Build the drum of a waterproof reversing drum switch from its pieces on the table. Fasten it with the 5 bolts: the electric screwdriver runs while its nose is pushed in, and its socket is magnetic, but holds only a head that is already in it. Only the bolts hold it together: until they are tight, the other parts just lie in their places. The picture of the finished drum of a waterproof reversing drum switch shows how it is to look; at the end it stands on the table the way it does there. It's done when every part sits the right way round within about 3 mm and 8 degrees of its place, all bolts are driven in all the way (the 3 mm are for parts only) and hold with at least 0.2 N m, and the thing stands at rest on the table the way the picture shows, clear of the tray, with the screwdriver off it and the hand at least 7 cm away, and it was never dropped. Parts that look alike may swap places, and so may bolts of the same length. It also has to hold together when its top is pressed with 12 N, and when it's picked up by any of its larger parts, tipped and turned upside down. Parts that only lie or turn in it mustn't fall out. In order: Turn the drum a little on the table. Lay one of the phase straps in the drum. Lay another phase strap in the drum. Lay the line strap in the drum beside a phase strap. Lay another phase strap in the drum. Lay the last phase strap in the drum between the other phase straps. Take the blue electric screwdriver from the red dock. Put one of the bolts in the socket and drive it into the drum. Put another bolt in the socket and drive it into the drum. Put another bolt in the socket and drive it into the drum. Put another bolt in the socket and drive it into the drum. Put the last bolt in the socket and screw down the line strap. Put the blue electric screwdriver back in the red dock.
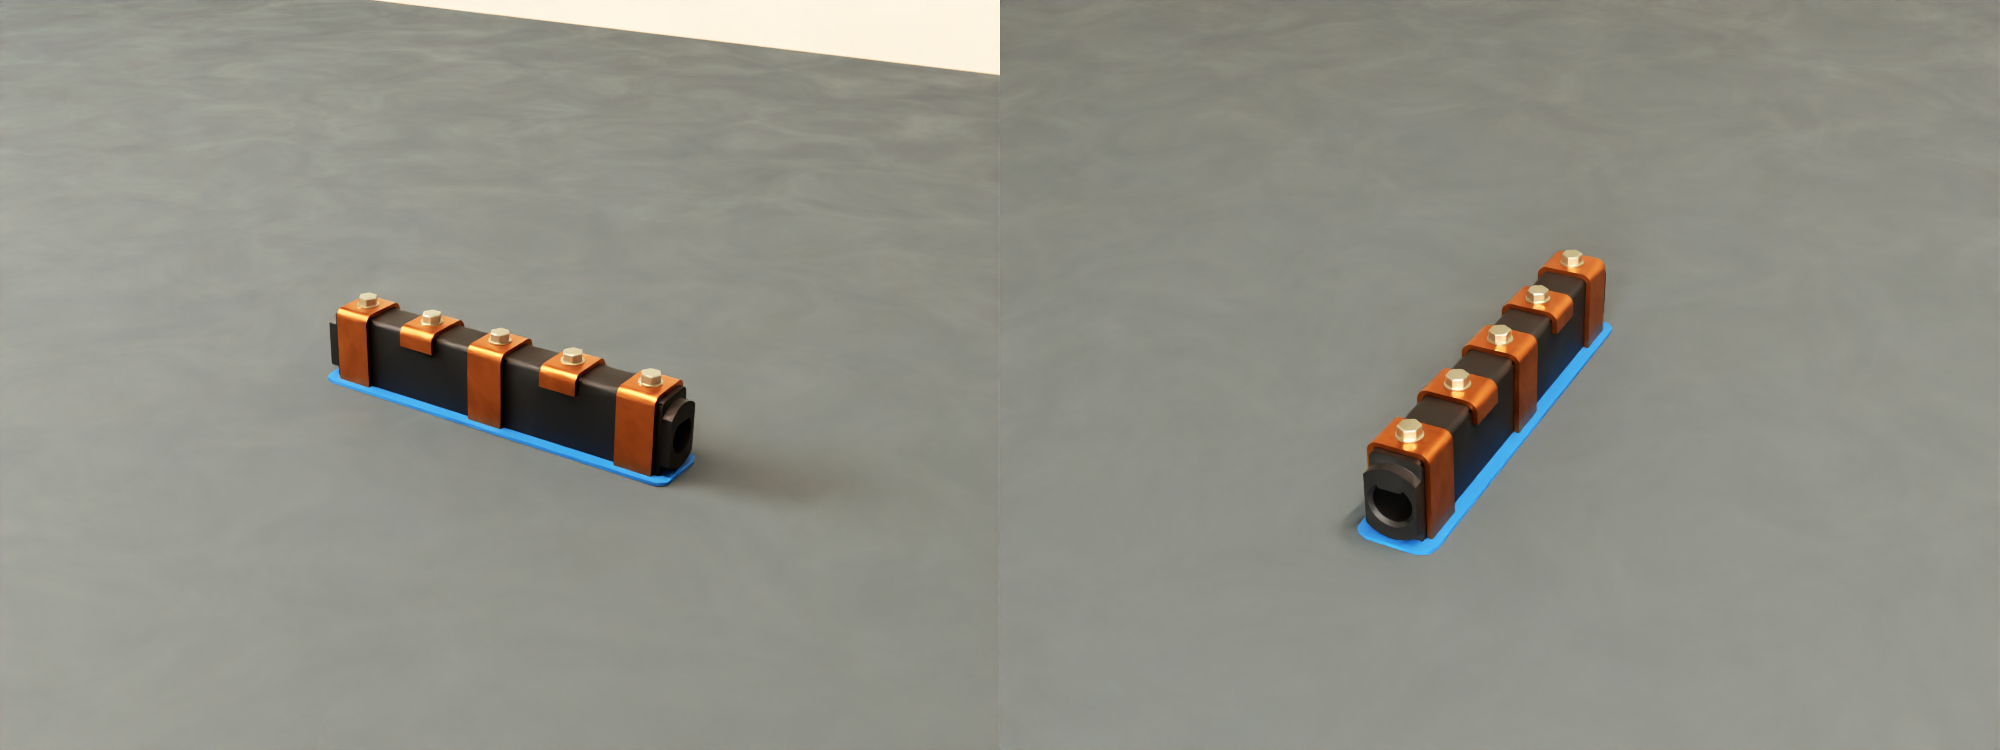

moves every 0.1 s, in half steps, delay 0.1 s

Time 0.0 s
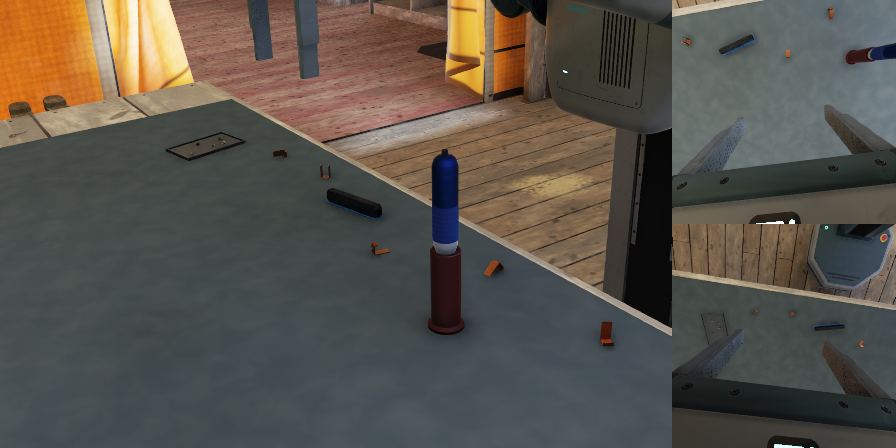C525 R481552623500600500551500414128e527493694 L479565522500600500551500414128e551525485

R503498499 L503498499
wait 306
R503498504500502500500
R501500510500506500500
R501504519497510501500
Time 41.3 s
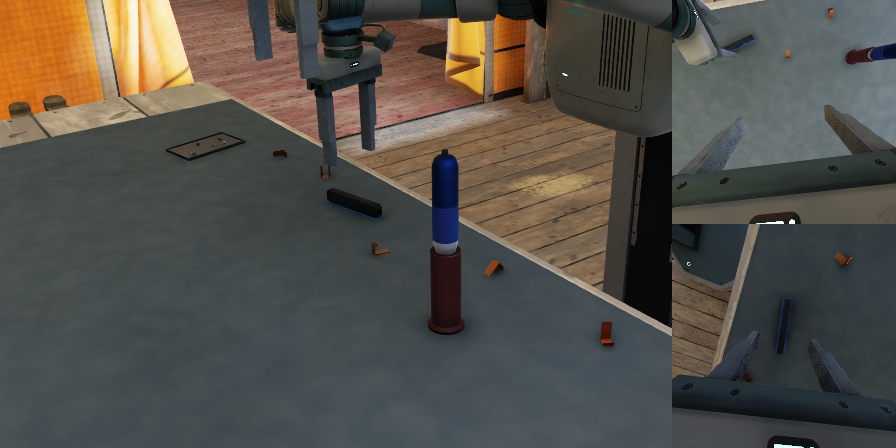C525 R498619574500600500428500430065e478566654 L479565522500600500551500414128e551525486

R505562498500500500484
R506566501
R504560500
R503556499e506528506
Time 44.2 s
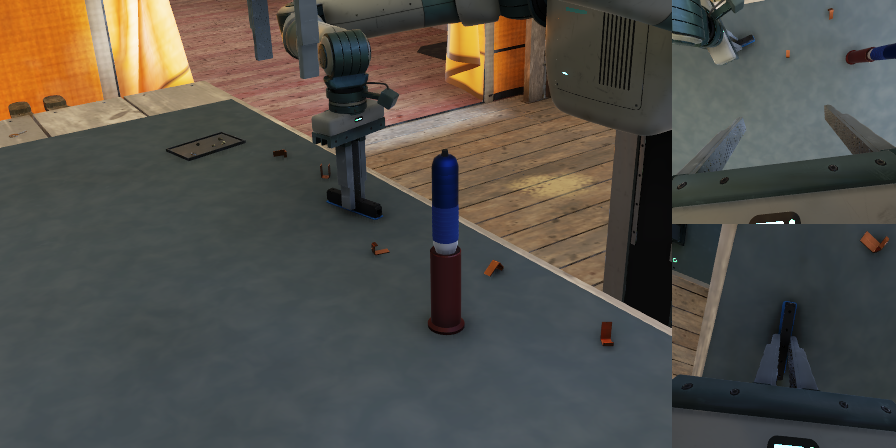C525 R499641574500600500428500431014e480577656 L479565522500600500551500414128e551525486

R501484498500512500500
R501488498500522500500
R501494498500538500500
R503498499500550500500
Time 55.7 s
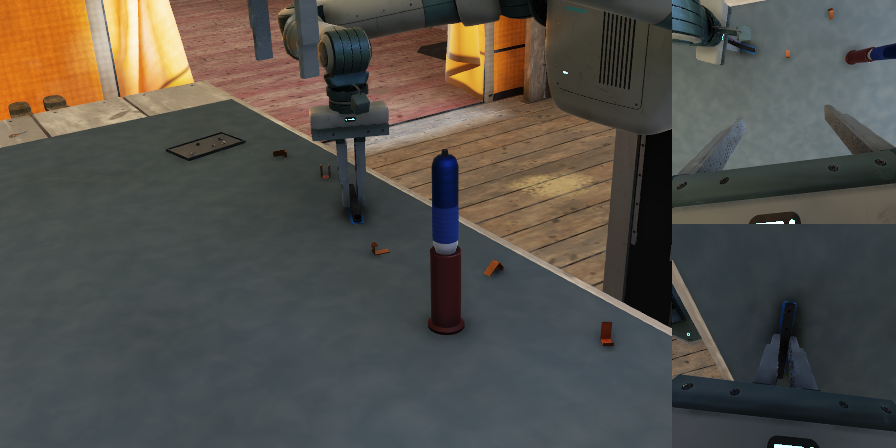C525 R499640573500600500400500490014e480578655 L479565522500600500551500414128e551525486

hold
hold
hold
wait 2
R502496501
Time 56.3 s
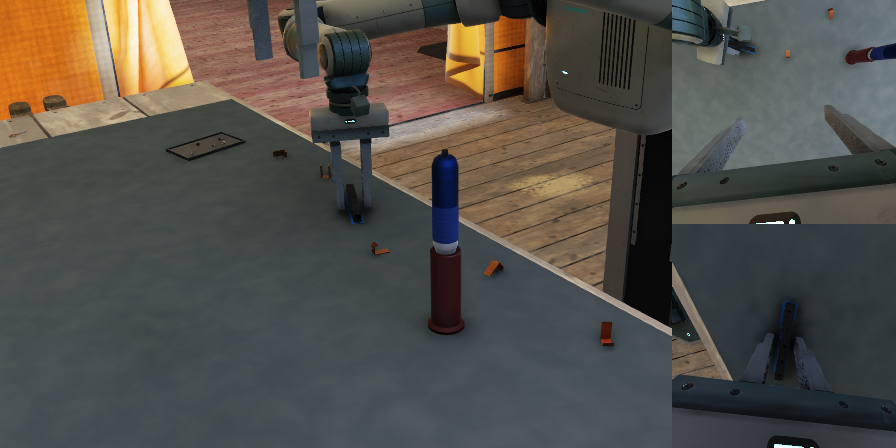C525 R499641573500600500400500491034e480578655 L479565522500600500551500414128e551525486

R502486501
R502470501
R502450501
R505436503
R512422511
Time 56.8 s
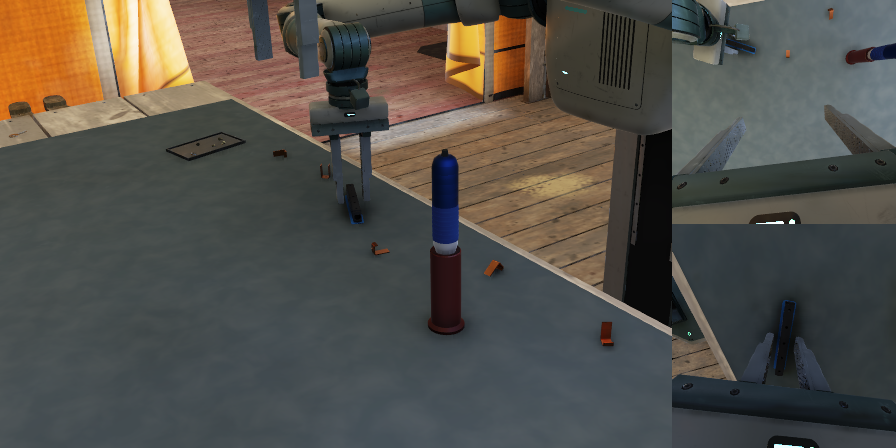C525 R499637574500600500400500490034e480576656 L479565522500600500551500414128e551525486

R520410522
R528408536
R533414543
R533432543
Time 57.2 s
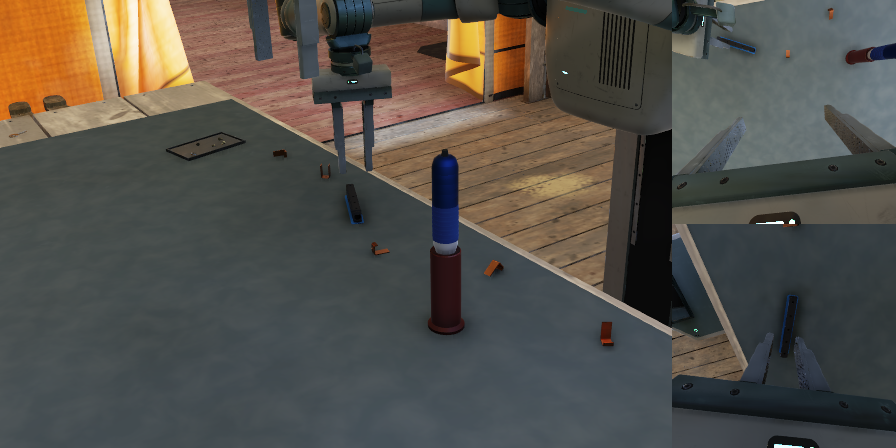C525 R501623577499600500400499491034e480569657 L479565522500600500551500414128e551525486

R528450536
R519470524
hold
hold
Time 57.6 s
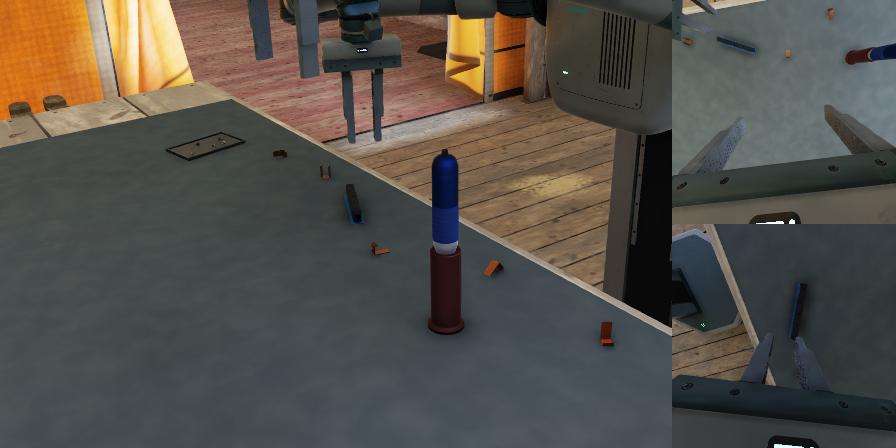C525 R505614583499600499400499490034e480564662 L479565522500600500551500414128e551525486

hold
hold
hold
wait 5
B496501500
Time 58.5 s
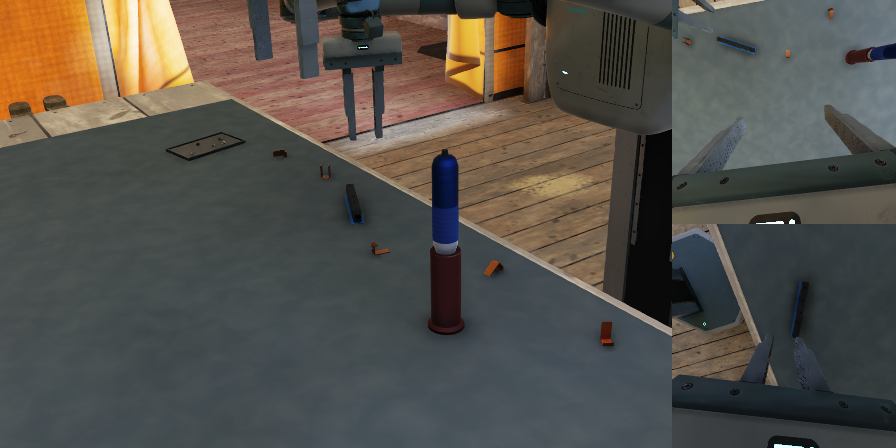C525 R506613584500600500400500490034e480563662 L479565522500600500551500414128e551525486

B485503500
B469507500
B456510501
B448512501
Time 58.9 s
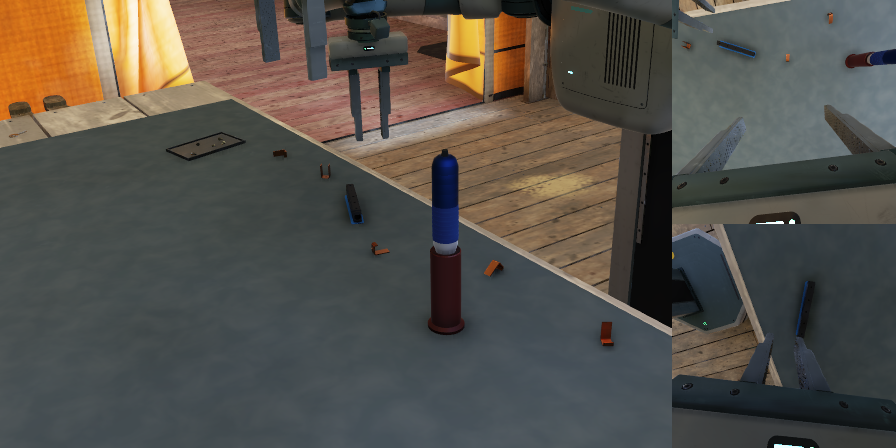C525 R513614586500600500400500491034e491563665 L486566524501600500551500414128e562525489

B447512501
B452511500
R496502498501500498500 B464508500
B480505500
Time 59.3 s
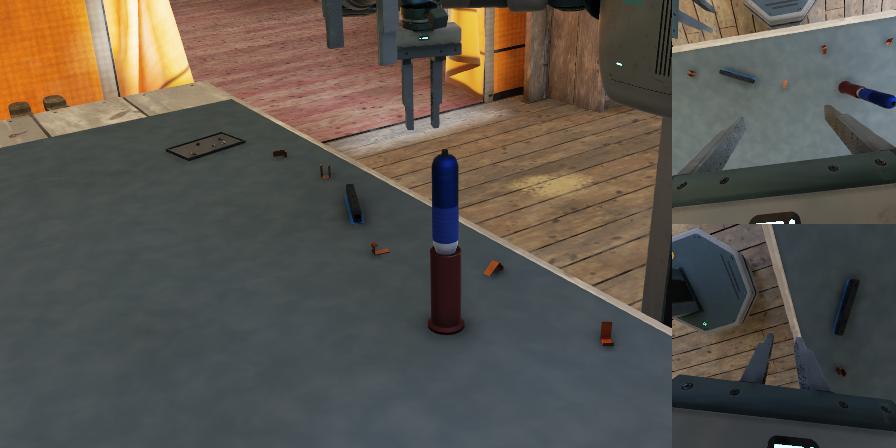C525 R535613593499600500400499490034e511563671 L509564531500600500551500414128e581525495

hold
hold
hold
R506496501
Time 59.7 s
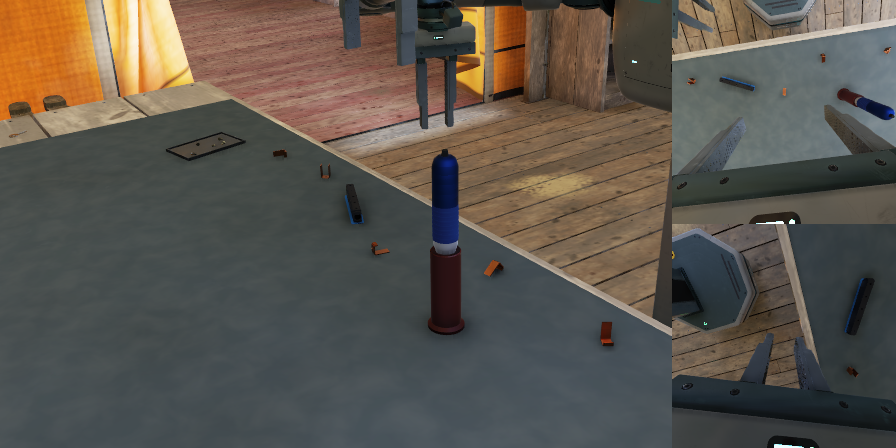C525 R537614593501600500400501490034e512563671 L510566531500600500551500414128e582525496

hold
hold
hold
hold
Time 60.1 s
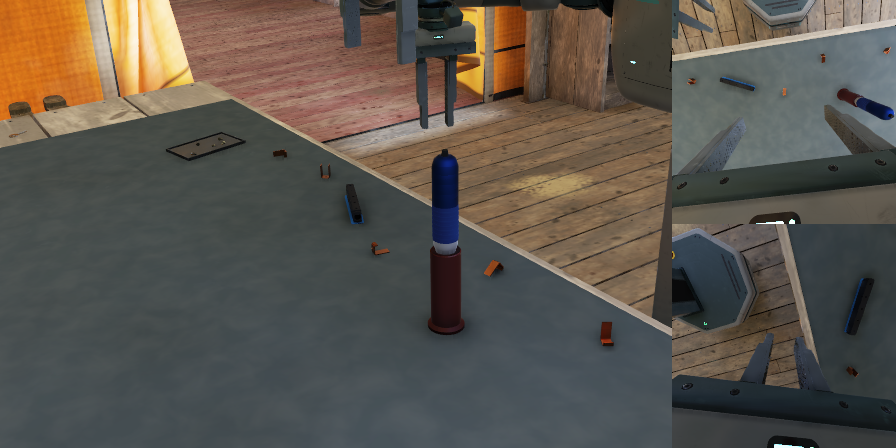C525 R538613594500600500400500490034e512563671 L511565532500600500551500414128e583525495

hold
hold
hold
hold
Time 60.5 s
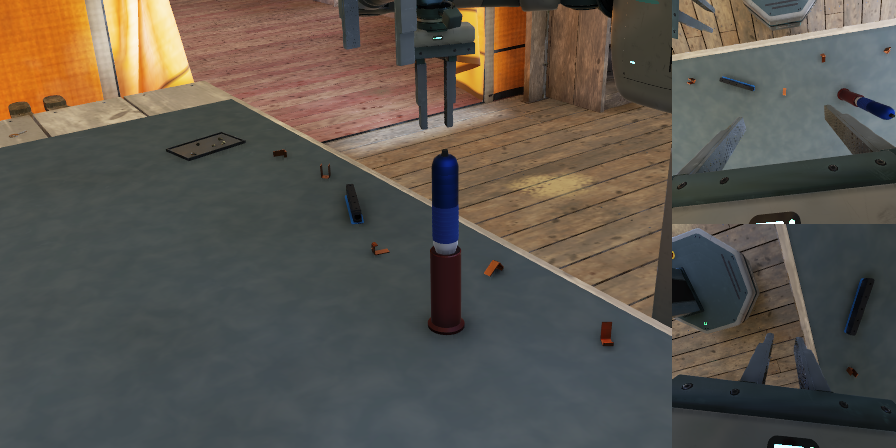C525 R538613593500600500400500490034e512563671 L511565532500600500551500414128e583525495

hold
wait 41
L504498500500500500460
L503502499500496500460
L504508497500488500460e500500500
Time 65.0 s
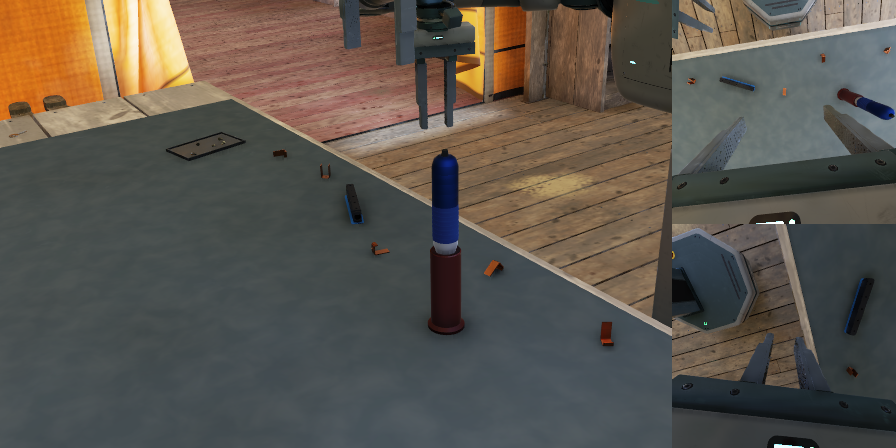C525 R538613593500600500400500490034e512563671 L511565532500600500551500414110e583525495

L504520497500474500460e505494496
L504532497500460500460e509484491
L505546498500442500474
L505558496500428500500
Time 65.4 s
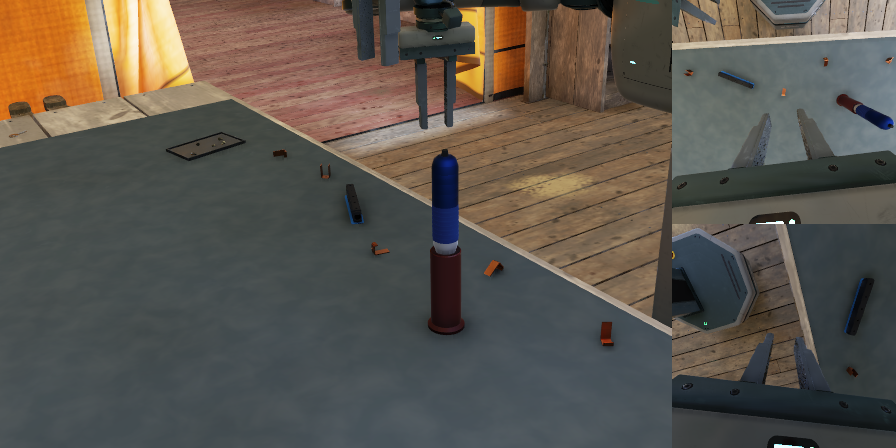C525 R538613593500600500400500490034e512563671 L511568531500600500561499421043e584524494

L505568498500416500500e502522480
L505572498500410500500
L505574498499406502500
L505576498501404503500
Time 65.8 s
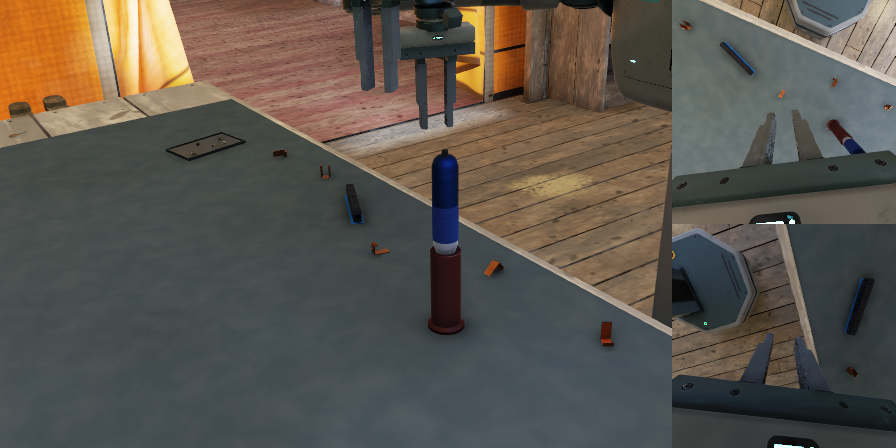C525 R538613593500600500400500490034e512563671 L511579531501600499590499456026e584525491

L504578497501404503500
L504578497502404501500
L504576497500404500500
L504574497500404500500
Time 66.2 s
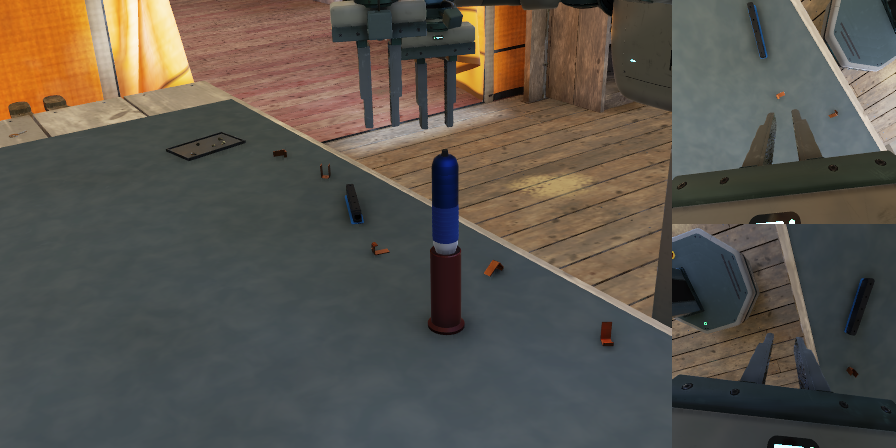C525 R538613593500600500400500490034e512563671 L511592531500600500599500510026e584531488

L504574497500404500500
L503574499501404503500
L504576500500404500500
L504576500500404500500
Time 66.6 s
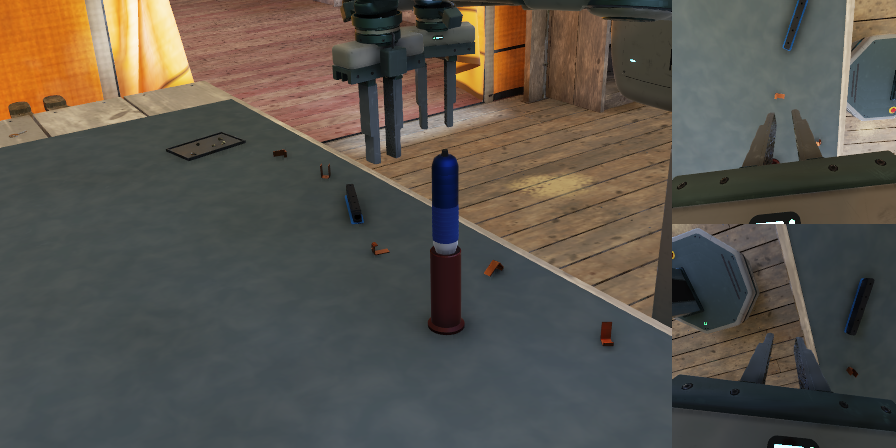C525 R538613593500600500400500490034e512563672 L511605530501600500579500562026e584536486

L504576500500404500500
L504576500499404502500
L504572500499406502500
L504570500499408502500
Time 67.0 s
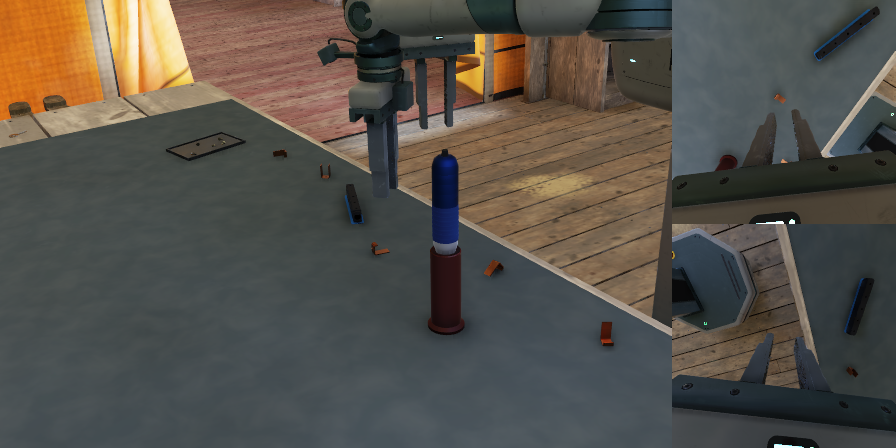C525 R538613593500600500400500490034e512563672 L511619530501600500534500594026e583542486

L503562499501418503500
L504552497502432501500
L504538497502450501500
L504526497500464500500
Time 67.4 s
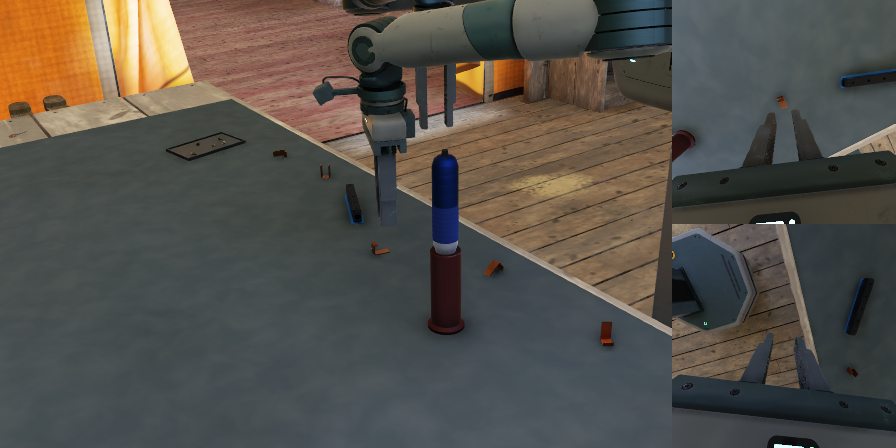C525 R538613593500600500400500490034e512563671 L511631530500600500481500598026e582548485

L503514499499478502500
L502506501
hold
L503498499500500500500
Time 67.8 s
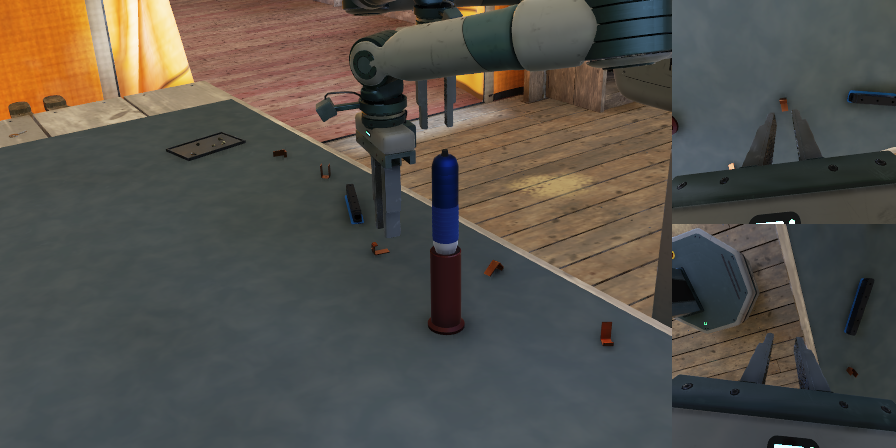C525 R538613593500600500400500490034e512563671 L511634530500600500469500595026e582549485

hold
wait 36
L502506501
L501518503
L501530503
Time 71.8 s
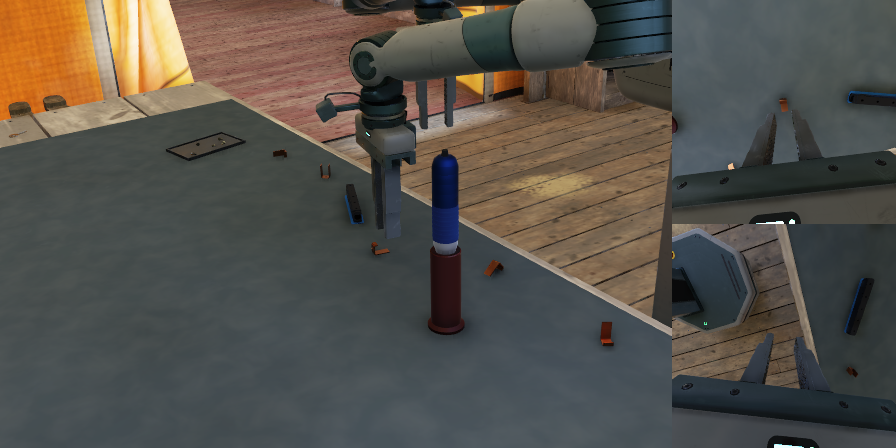C525 R538613593500600500400500490034e512563671 L511634530500600500469500595026e582549486

L499536502
L500534500
L500530500
L502520501
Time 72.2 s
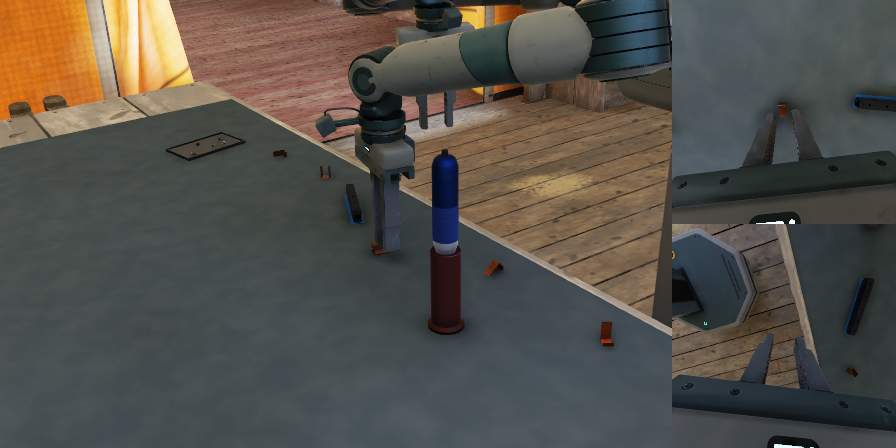C525 R538613593500600500400500490034e512563671 L511640530500600500469500595026e581552486

hold
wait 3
L503498499500500500483
hold
hold
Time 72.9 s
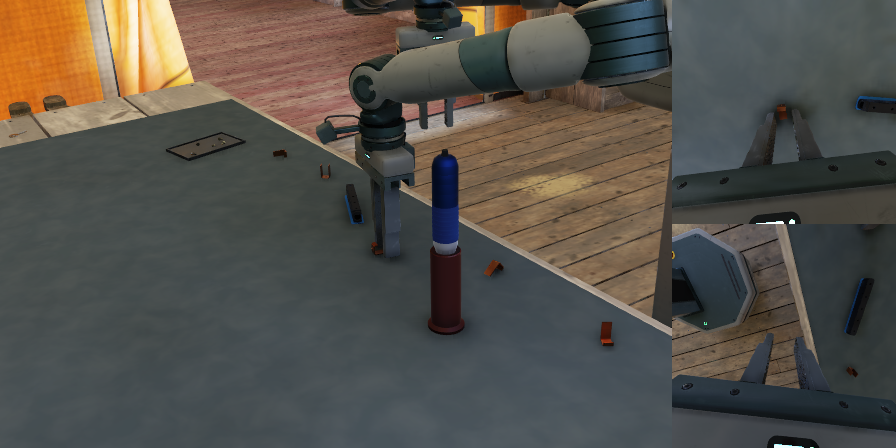C525 R538613593500600500400500490034e512563671 L511642531500600500469500595026e581554487

hold
hold
hold
hold
hold
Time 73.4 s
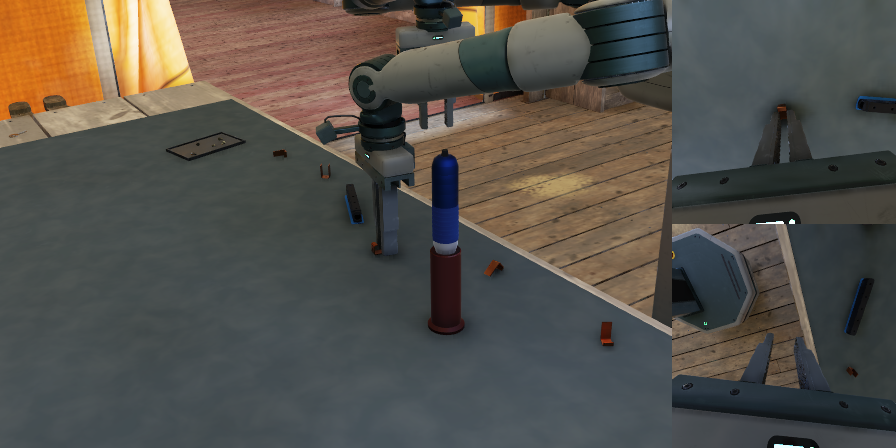C525 R538613593500600500400500490034e512563671 L511642531500600500469500595011e581554487

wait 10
R499496497498502499496 L503494499
R490492492497504496500 L503482499
R478484486494510490500 L502466501501502503500
R463474475492516482500 L502450501503508506500
R449464465487522474500 L503440504507516513500
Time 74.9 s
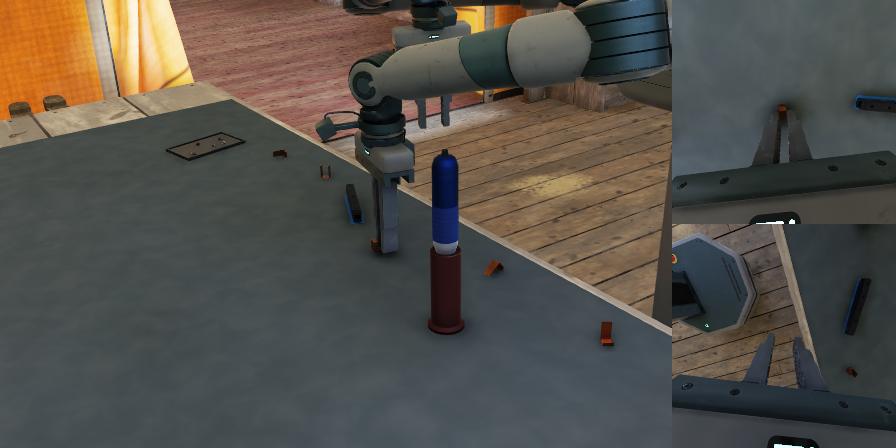C525 R536612592502600499400502492030e512563672 L511640531500600500469500595011e581553486

R430458453486528467500 L502428508512528525500
R419454444484532462500 L506418519515540535500
R412450436485536457500 L510410533516550545500
R409450434487536454500 L512404545515554552500
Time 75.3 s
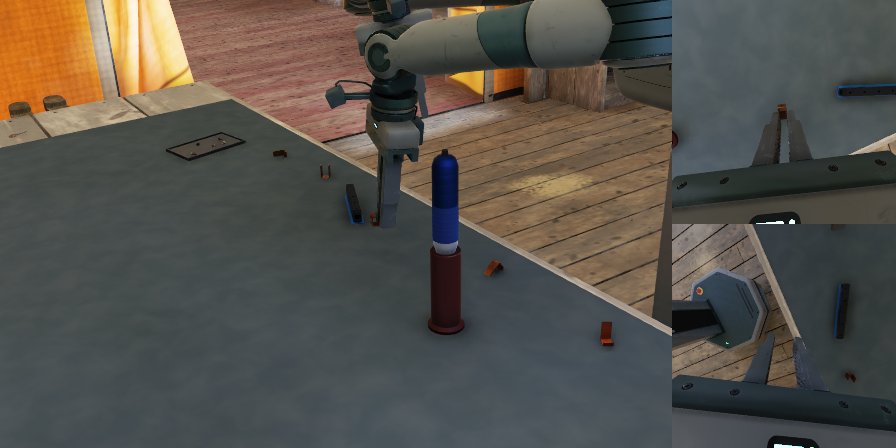C525 R525606585520598490402520506030e513563673 L511629532488599506483492598011e587547479

R408450431487536452500 L512406557513556555500
R411454429489534453500 L510412565509554558500
R421460424491532454500 L504426573507552558500
R436472426494528458500 L495444575503546557500
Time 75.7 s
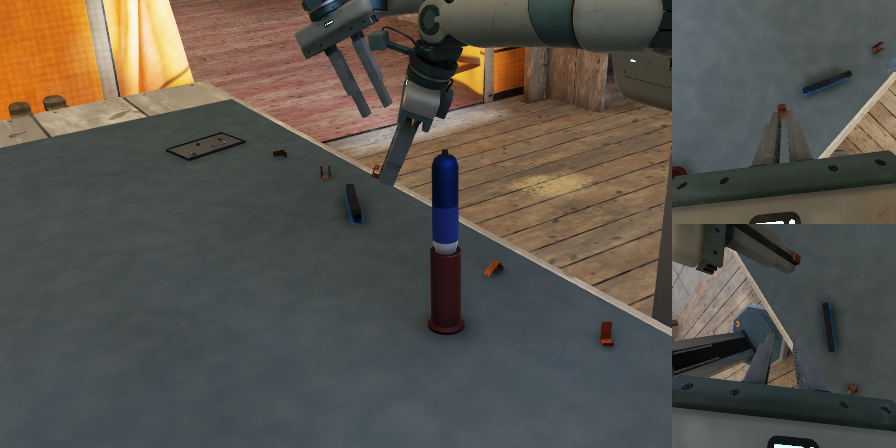C525 R510598574543587477415548523030e510565664 L512614541462590520518486597011e596542467

R458490431497522464500 L485468569501538548500
R480506441499516472500 L479490555500528541500e496534498
R500516459500512479500 L480504537500520530500
R512516474499508486500 L488510523500514521500
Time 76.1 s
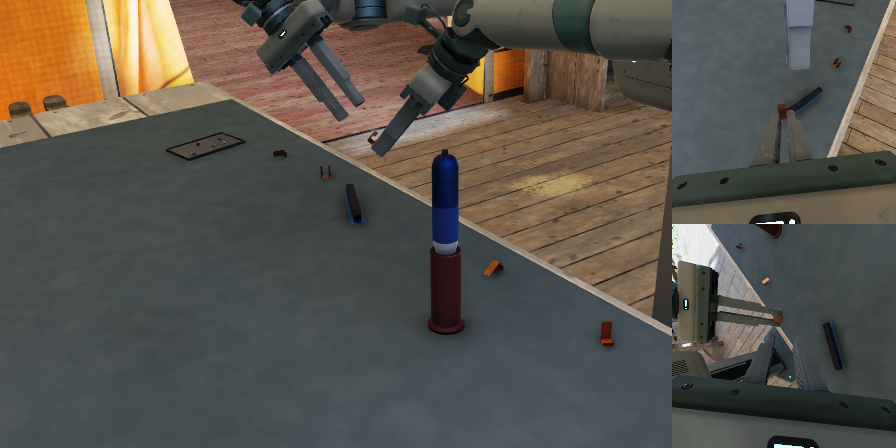C525 R500595562558575468433566532030e508566651 L509607552444576532544495590011e599546464

R511510488499506493500
hold
L502498501
hold
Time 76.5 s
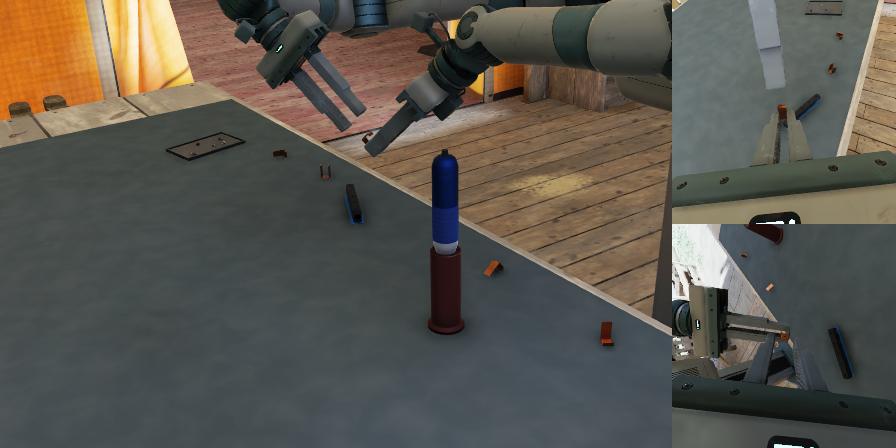C525 R501597559562571465439571535030e508569649 L507608555439571535549500587011e598549464

hold
hold
hold
L503498499
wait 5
R508506498
R514514496
R521524491
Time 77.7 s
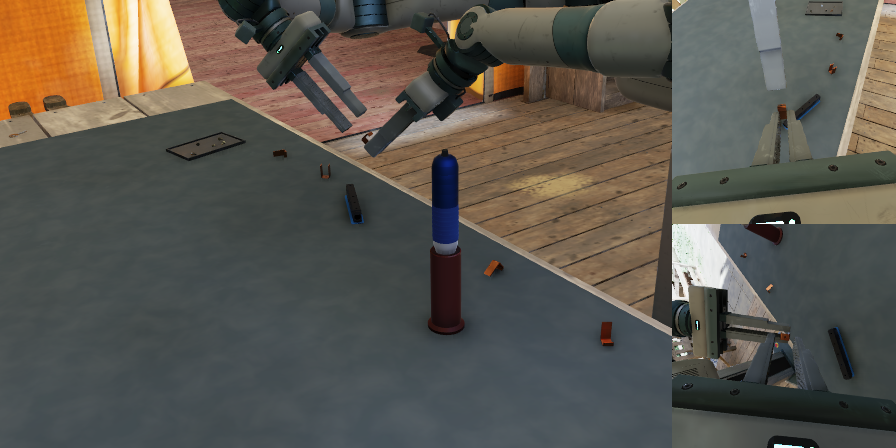C525 R502598559561571465438571535030e508569649 L507608555439571535549499587011e598549464

R526528489
R527526488
R525522488
R516514491
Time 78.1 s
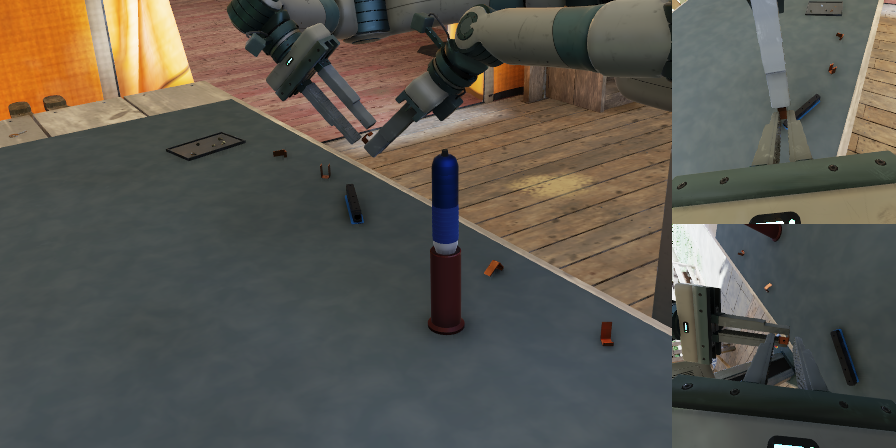C525 R505603557562571465438571535030e509572650 L507608555439571535549499587011e598549464

hold
hold
hold
R503498499500500500484
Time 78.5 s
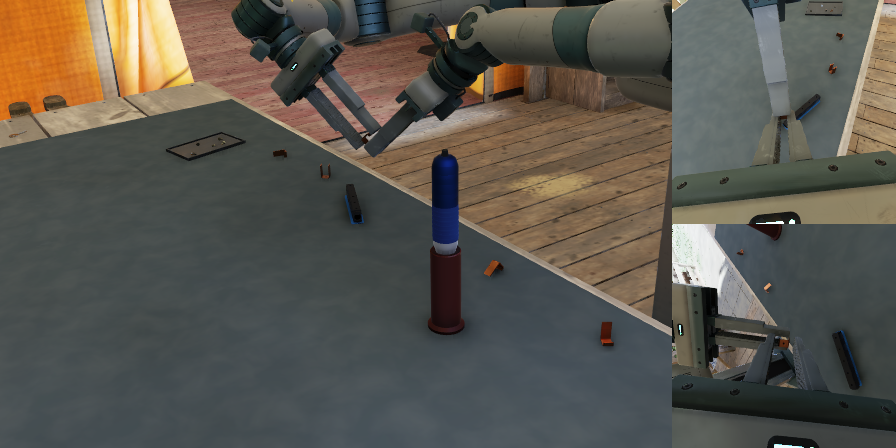C525 R507604556562571465438571535030e509573651 L507608555439571535549499587011e598549464

hold
hold
hold
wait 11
L503498499499500502515
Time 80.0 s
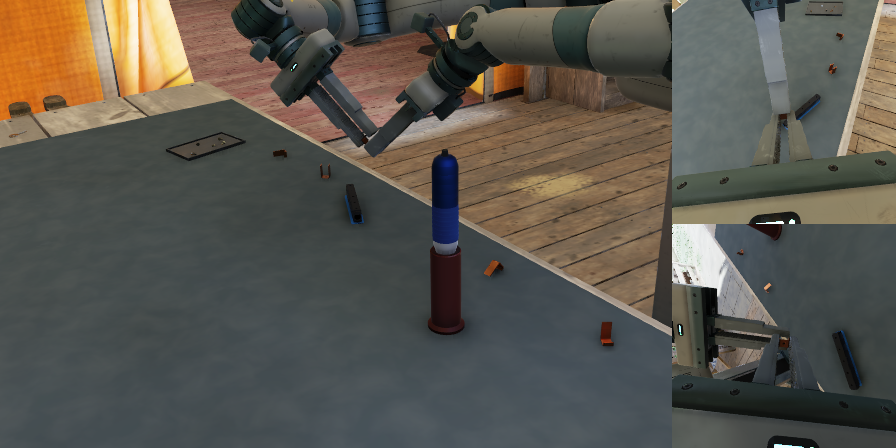C525 R507604556562571465439571535016e509574650 L507608555439571535549499587011e598549464

hold
hold
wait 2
R496490503 L509492496
R487480507 L515482493
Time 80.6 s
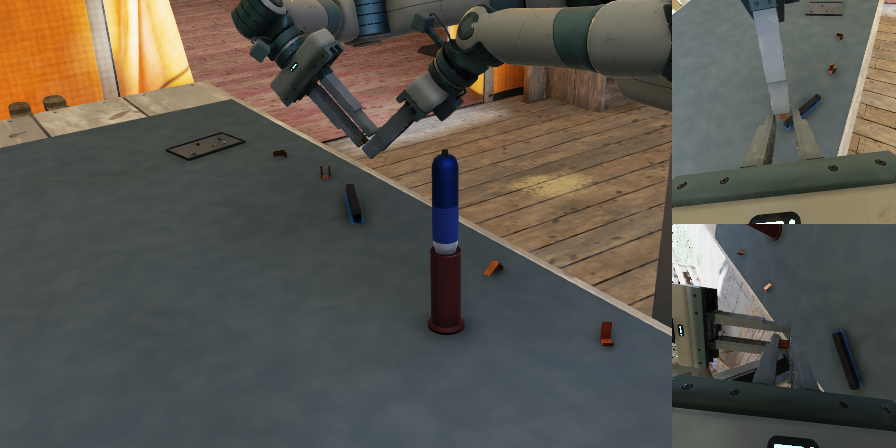C525 R507604556562571465439571535016e509573650 L507608555439571535549500587026e598549463

R483476511499500502500 L520476488
R484480512500498504500 L522476489
R488496514499494513500 L516482491
R491514516501488523500
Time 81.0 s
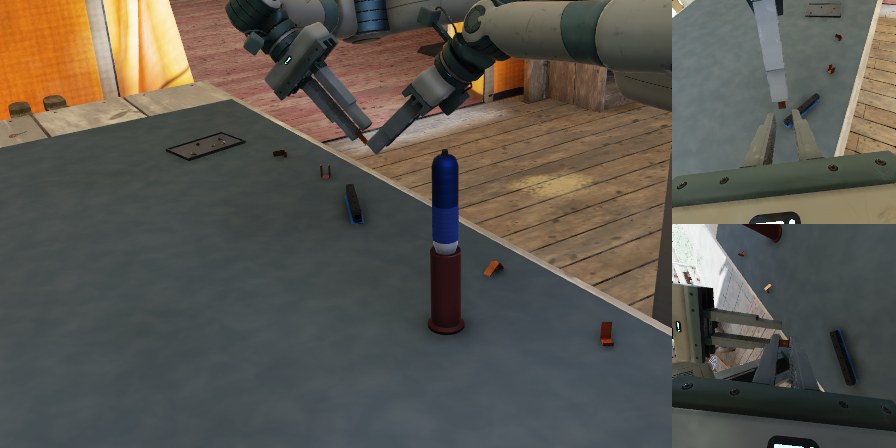C525 R504601558561571465438570535016e509572650 L510606554439571535549500587026e600548462

R494536519503480536500
R492552523506472547500
R493566526508466557500
R492574527511460563500
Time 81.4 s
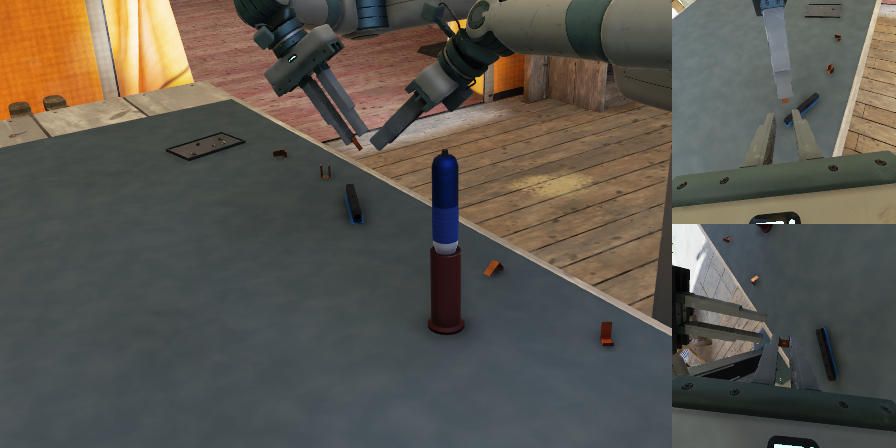C525 R502606561551581472423558528016e509570652 L511604553439571535549500587026e601547461

R492578527514456562500
R492578523516454561500e498494495
R494570515519456554500
R498560508518462546500
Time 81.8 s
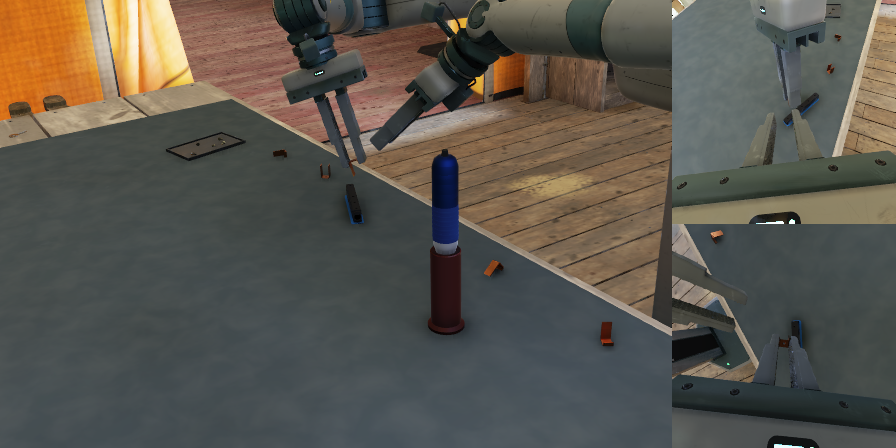C525 R500621566520597489402521507016e509569654 L511604553439571535549500587026e601547461

R501544503516472534500
R502532501513480523500
R502516501507488513500
hold
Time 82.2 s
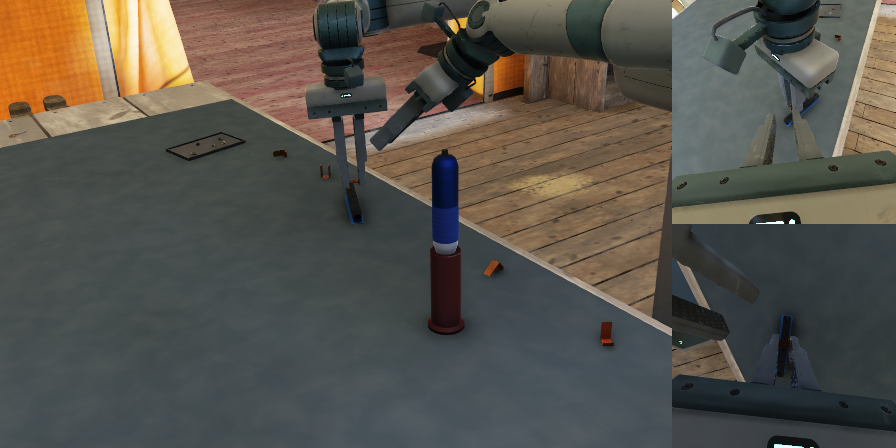C525 R500629567502600499400502492016e509570651 L511604553439571535549500587026e601547461

hold
hold
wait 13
R502502501
R498506504501502503500
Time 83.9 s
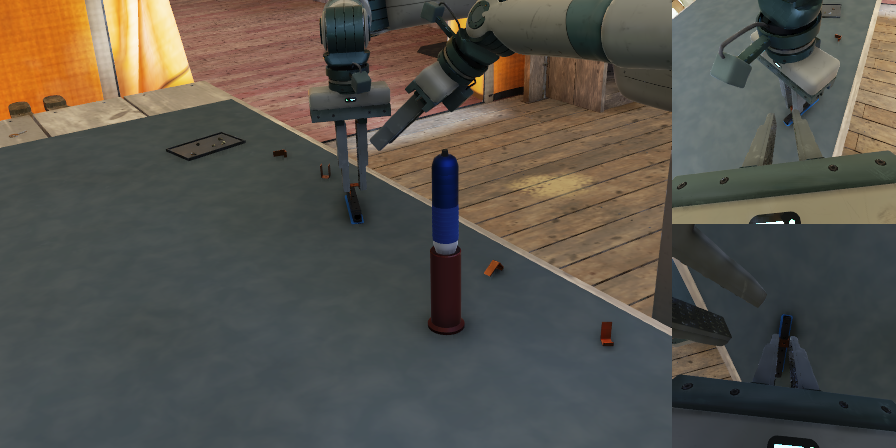C525 R500630567500600500401500490016e509570651 L511604553439571535549500587026e601547461

R498510504
R498512504
R501514503
R502514501
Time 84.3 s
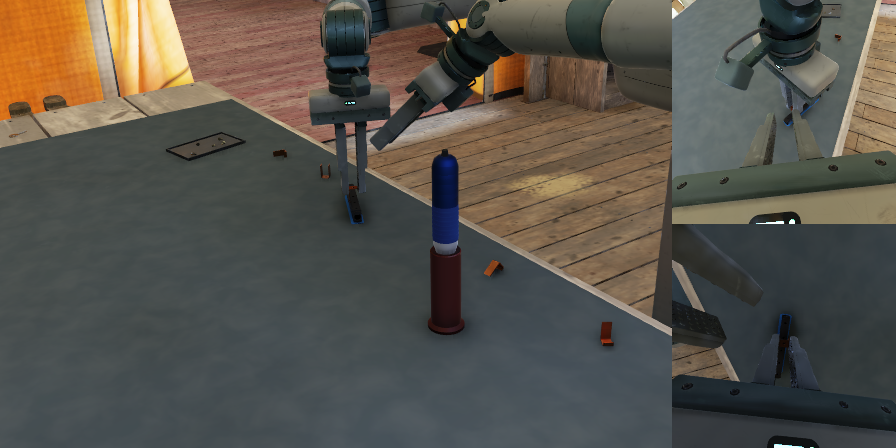C525 R499631567499600500400499491016e509570651 L511604553439571535549500587026e601547461

R503514499
R503512499
R504512500
R504512500
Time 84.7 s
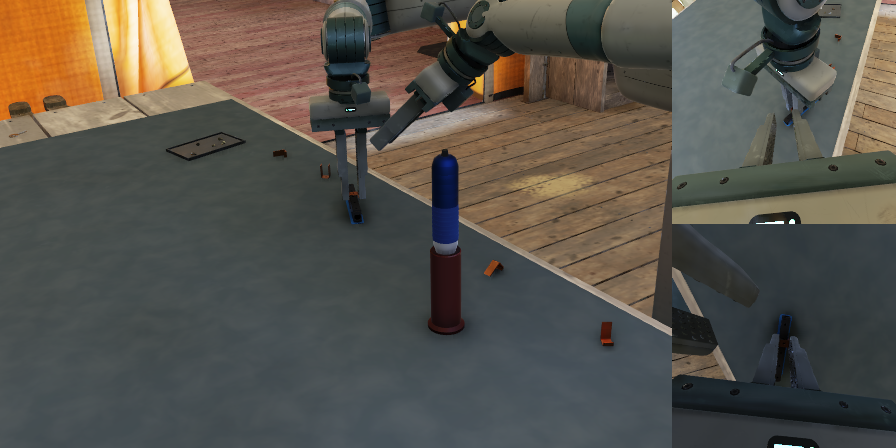C525 R499634567499600500400499491016e509572651 L511604553439571535549500587026e601547461

R504510500
R504508500
R503506499
R502506501
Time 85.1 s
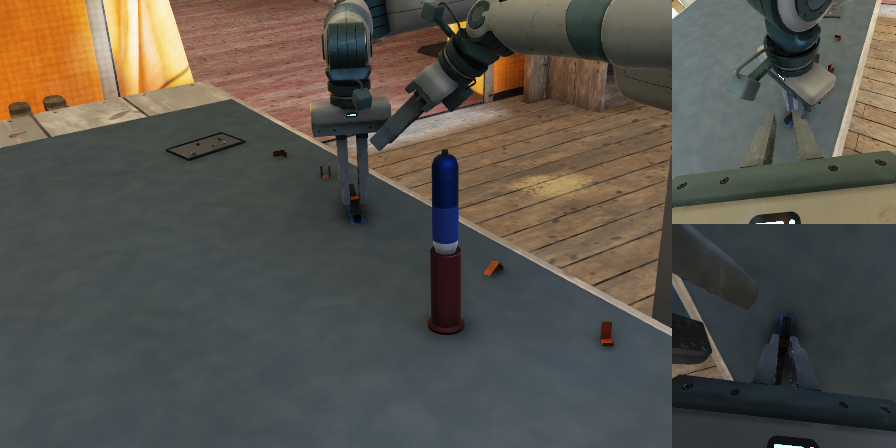C525 R499636567499600500400499491016e509573651 L511604553439571535549500587026e601547461

R502506501
R502508501
R501508498
hold
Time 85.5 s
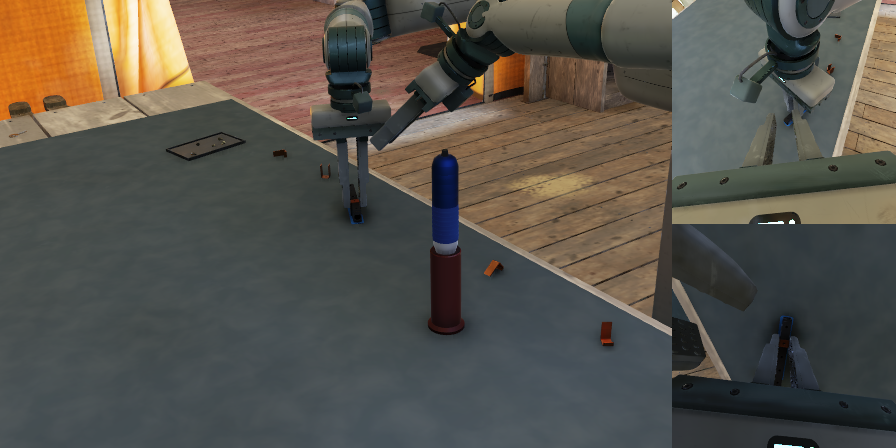C525 R499638567499600500400499491016e509574651 L511604553439571535549500587026e601547461

hold
hold
hold
hold
hold
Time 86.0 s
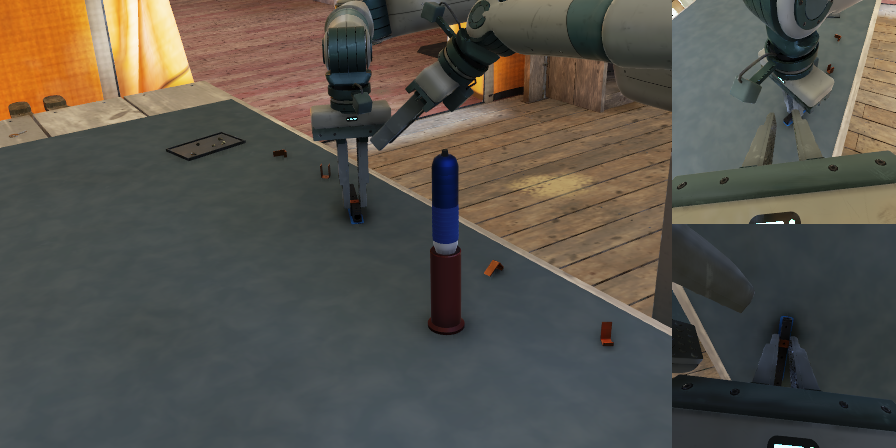C525 R499638567499600500400499491016e509574651 L511604553439571535549500587026e601547461

hold
hold
hold
hold
hold
hold
hold
hold
hold
R502504501
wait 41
